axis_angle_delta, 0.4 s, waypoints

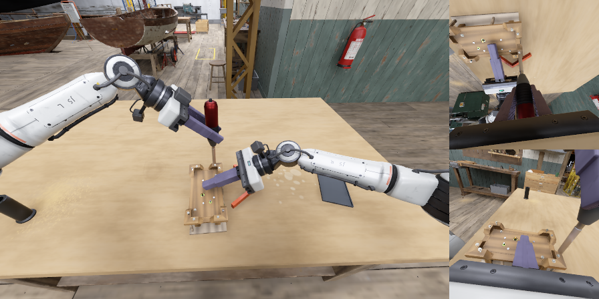R 446 42 847, -4 89 -46, 100 5 0, 0. L 530 7 984, 10 -72 -69, 99 13 0, 36. Base. Camera 152 -3 1273, 73 -2 -68, -3 -100 0

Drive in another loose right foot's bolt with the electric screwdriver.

right position: -0.1 -0.1 -0.6; rotation: -0.96 0.28 0.09 0.8
left position: -1.3 5.2 0.5; rotation: 1.00 0.01 0.09 0.5; gripper: 0.0
base: 0.0 0.0 0.0
